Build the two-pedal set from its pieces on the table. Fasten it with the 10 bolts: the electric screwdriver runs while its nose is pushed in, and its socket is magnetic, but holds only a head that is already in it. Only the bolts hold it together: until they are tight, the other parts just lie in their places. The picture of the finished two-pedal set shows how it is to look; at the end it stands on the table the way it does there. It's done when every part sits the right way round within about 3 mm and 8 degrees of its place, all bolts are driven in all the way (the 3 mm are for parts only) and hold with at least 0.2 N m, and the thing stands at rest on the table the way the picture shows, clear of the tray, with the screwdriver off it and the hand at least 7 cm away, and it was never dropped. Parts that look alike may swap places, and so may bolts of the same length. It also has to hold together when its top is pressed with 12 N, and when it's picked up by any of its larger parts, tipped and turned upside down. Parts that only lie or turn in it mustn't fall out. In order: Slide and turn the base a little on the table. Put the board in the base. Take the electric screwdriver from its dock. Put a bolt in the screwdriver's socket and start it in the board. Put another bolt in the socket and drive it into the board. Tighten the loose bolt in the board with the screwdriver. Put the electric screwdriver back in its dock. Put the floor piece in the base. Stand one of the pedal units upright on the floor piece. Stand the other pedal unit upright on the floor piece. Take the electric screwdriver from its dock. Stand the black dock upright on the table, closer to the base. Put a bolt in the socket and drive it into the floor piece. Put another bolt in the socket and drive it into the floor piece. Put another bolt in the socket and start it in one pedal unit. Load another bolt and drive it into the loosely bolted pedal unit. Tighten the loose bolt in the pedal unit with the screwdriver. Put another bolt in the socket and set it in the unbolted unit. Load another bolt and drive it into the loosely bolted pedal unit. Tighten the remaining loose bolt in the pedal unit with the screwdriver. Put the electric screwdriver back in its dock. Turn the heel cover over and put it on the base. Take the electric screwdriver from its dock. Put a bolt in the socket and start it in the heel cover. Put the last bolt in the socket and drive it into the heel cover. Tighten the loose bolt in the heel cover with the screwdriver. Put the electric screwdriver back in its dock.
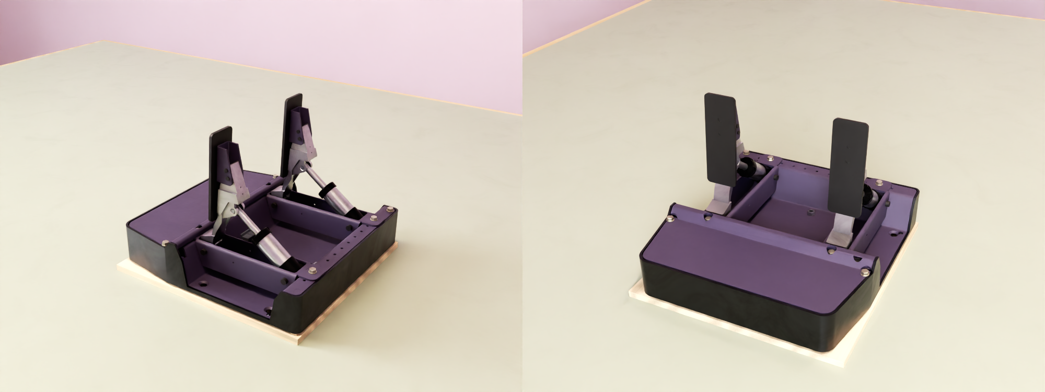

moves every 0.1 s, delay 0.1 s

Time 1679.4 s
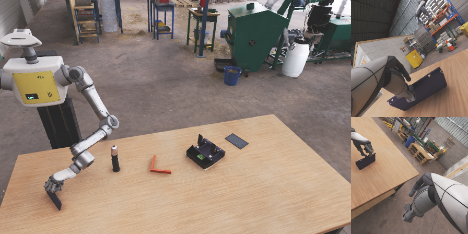C536 R243717430500600499566500425013t516530622i518571623m507547580r489543571e155658502 L344763440462582457556557560004t517464622i519435624m507453580r489457571e394741561

L496499497510500490500
L495499497512500487500
L495499496512500486500
L496500497512500487500t500499500
